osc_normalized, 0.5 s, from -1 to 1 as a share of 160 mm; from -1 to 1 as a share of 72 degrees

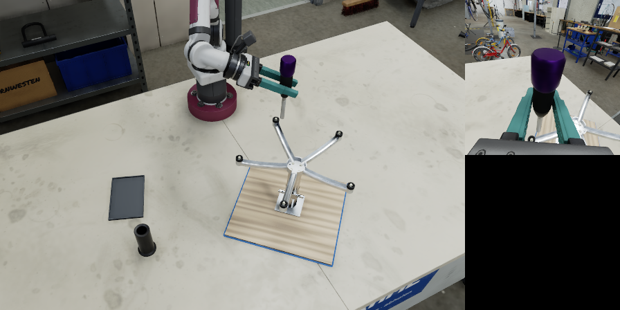R 363 68 327, 46 80 -37, 87 -49 1, 31. Camera 1041 -421 1014, -59 28 -75, 43 90 0

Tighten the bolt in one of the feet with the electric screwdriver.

[-0.061, 0.004, -0.006, 0.001, 0.004, 0.014, 1.00]
